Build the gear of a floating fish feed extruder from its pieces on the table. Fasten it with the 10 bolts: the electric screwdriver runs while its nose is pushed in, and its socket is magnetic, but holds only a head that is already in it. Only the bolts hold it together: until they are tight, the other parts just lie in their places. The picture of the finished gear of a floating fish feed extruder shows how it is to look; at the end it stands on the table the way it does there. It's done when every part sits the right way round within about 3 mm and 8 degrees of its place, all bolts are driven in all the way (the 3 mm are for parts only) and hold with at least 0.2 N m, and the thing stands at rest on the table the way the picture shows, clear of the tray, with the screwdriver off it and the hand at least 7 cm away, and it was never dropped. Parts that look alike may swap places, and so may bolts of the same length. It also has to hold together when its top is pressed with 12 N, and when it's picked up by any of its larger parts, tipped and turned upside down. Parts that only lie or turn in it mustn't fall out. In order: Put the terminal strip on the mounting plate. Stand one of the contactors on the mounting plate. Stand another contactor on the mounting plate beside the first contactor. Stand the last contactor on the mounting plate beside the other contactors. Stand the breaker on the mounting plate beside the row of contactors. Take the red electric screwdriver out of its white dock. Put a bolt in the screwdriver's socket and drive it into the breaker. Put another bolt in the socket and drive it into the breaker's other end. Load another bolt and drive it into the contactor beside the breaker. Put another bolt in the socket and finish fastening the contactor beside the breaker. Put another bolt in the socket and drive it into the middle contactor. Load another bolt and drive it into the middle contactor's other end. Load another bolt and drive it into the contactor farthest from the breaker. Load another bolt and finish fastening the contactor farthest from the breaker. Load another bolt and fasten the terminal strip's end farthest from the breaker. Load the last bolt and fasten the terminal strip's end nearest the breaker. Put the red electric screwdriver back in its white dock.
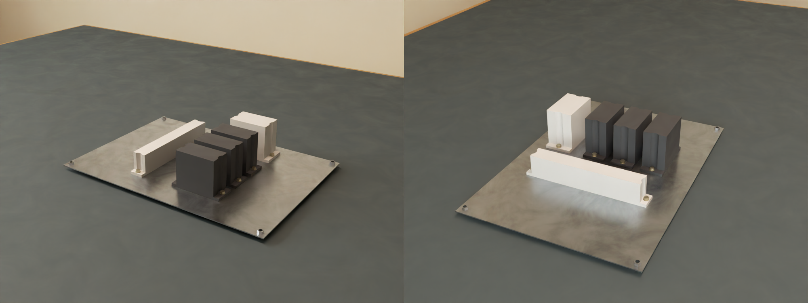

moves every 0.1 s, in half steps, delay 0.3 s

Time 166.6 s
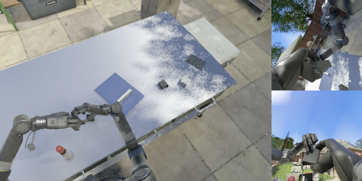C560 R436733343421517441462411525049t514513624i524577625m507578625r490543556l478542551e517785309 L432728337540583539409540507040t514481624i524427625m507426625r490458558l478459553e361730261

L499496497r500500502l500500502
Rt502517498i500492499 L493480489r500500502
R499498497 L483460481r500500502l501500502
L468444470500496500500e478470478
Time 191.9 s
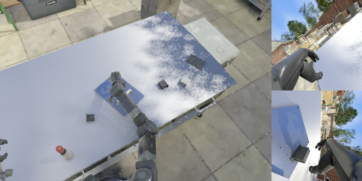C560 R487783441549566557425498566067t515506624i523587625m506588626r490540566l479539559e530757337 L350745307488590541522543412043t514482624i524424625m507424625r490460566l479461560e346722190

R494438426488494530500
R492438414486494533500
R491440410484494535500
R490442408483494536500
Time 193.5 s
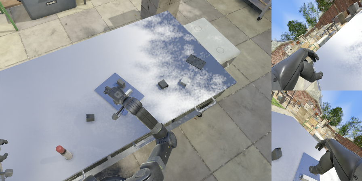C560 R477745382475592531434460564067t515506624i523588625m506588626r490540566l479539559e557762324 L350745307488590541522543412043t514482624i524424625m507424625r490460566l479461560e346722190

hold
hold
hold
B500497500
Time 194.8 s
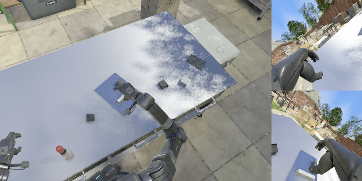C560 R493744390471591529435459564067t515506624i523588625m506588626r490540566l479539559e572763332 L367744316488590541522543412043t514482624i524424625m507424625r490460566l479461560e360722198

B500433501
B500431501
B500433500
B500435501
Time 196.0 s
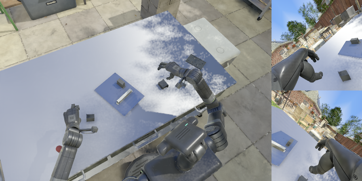C560 R560744429471591529435459563067t515506624i523588625m506588626r490540566l479539559e639763371 L434744355488590541523543412043t514482624i524424625m507424625r490460566l479461560e428722236

hold
L497500497
hold
hold
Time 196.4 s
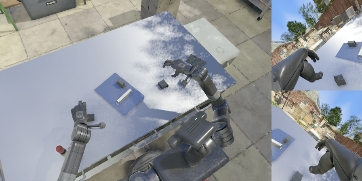C560 R567744433471591529434459563067t515506624i523588625m506588626r490540566l479539559e647763377 L441744359488590541523543412043t514482624i524424625m507424625r490460566l479461560e437722241

hold
hold
hold
hold
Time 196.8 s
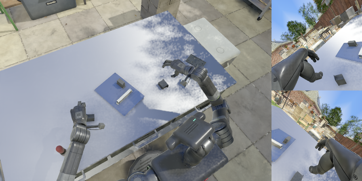C560 R566743433471591529434459563067t515506624i523588625m506588626r490540566l479539559e648763377 L440745359488590541523543412043t514482624i524424625m507424625r490460566l479461560e437722242

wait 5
L502502501498500499500
L499520508491502501500
L498540516484504503500
L497562527475504504500
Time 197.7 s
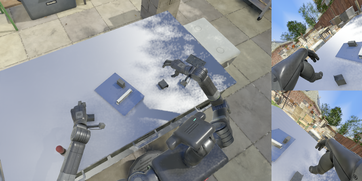C560 R567743433471591529434459563067t515506624i523588625m506588626r490540566l479539559e648763377 L440745359488590541523543412043t514482624i524424625m507424625r490460566l479461560e437722242

L497576533469504504500
L496586537467506503500
L496586537466506505500t501501500i500499500
L496586537466506505500
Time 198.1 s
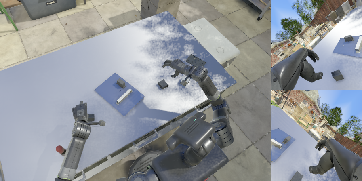C560 R567743433471591529434459563067t515506624i523588625m506588626r490540566l479539559e648763377 L440754362487595530520532407043t514482624i524424625m507424625r490460566l479461560e436725247

L497578533469506504500t500502500i500498500m500498500
L497562527475504504500t500502500
L500544519484502503500e504508544
L500522511
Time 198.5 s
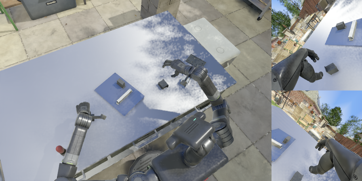C560 R567744433471591529434459563067t515506624i523588625m506588626r490540566l479539559e648763377 L439771369485599507515510402044t515483624i524424625m507424625r490460566l479461560e435731263

L501506503497500501500
hold
hold
hold
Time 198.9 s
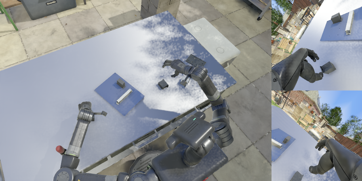C560 R567744433471591529434459563067t515506624i523588625m506588626r490540566l479539559e648763377 L438780372484599498514500401047t515484624i524422625m507422625r490460566l479461560e436734272

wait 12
L503510497
L509532499
L511552498
L509558499
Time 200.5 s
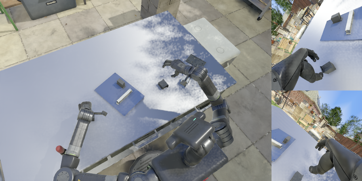C560 R567744433471591529434459563067t515506624i523588625m506588626r490540566l479539559e648763377 L438779372484599497514500401047t515484624i524422625m507422625r490460566l479461560e436734272

L503556497
L499552497
L497538497
L497516497
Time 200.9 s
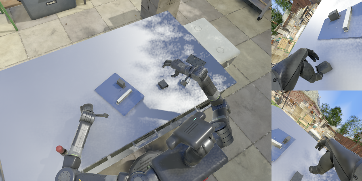C560 R567744433471591529434459563067t515506624i523588625m506588626r490540566l479539559e648763377 L440788372484599497514500401047t515484624i524422625m507422625r490460566l479461560e437737272

hold
hold
Lt500496500i500503500m500503500
L501498498t500491500i500509500m500509500
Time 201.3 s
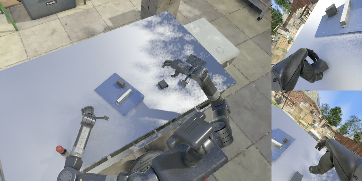C560 R567744433471591529434459563067t515506624i523588625m506588626r490540566l479539559e648763377 L439796371484599497514500401047t515484624i524422625m507422625r490460566l479461560e438740272

Lt500488500i500512500m500512500
Lt500495500i500505500m500505500
Lt500495499i499502499m499502499r500500499l500500499
Lt501491498i499503499m499503499r500500497l500500497
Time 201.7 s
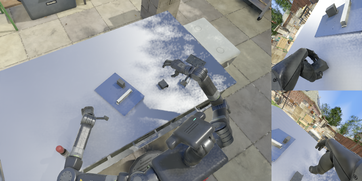C560 R567744433471591529434459563067t515506624i523588625m506588626r490540566l479539559e648763377 L439796371484599497514500401035t515478624i524428625m507428625r490460566l479461560e438740272

Lt501486497i499506499m499506498l501500497
Lt501488497m500506498r500500497
Lt501487497i499508499m500508498r500500497l501499498
Li499509498l500500498
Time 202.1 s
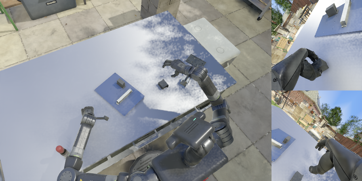C560 R567744433471591529434459563067t515506624i523588625m506588626r490540566l479539559e648763377 L439796371484599497514500401026t515472624i524432625m506432625r490460564l479461558e438740272

Lr500500497l500500498
Lt501486496r500500497l500500498
Ll500499498
Li499507498r500499497l500499498
Ll500499498
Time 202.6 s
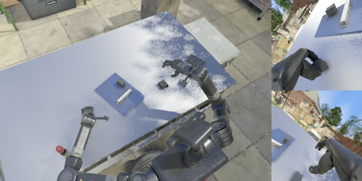C560 R567744433471591529434459563067t515506624i523588625m506588626r490540566l479539559e648763377 L439796371484599497514500401024t515472624i524433625m506433625r490460561l479461555e438740272

hold
Lr500499499l500499499
hold
Lr499498499
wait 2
Lt500486496
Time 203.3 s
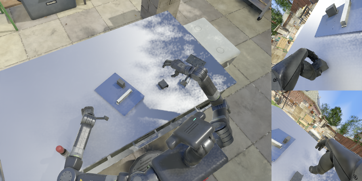C560 R567744433471591529434459563067t515506624i523588625m506588626r490540566l479539559e648763377 L439796371484599497514500401024t515472624i523433625m506433625r490458556l478458551e438740272

hold
hold
hold
hold
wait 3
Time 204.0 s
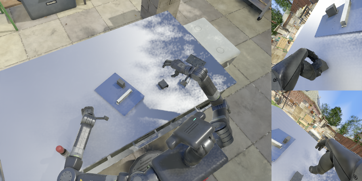C560 R567744433471591529434459563067t515506624i523588625m506588626r490540566l479539559e648763377 L439796371484599497514500401024t515472624i523433625m506433625r490457556l478458551e438740272

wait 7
Lt501486496m500507497
hold
hold
hold
hold
hold
hold
L501484498
L501462498
R500498500 L509440503502502505500
L528428510502508513500
R503498499 L557436520504514525500e500482530
L584452532506522538500
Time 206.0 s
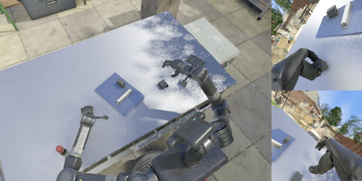C560 R566744433471591529434459563067t515506624i523588625m506588626r490540566l479539559e648763377 L439792371483599498514500401024t515472624i523433625m506433625r490457556l478458551e438739272

L605470539506526549500
L612478543505528553500
L608478542507528553500
L609478540507530553500e535510588
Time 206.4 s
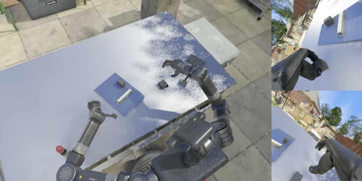C560 R567744433471591529434459563067t515506624i523588625m506588626r490540566l479539559e648762377 L450781376465593504502505400024t515472624i523433625m506433625r490457556l478458551e438737277

L606478537507530551500
L605478539507530551500
R497498497 L603482538505530553500
R493498495497502501500 L605482539507528553500e558498590
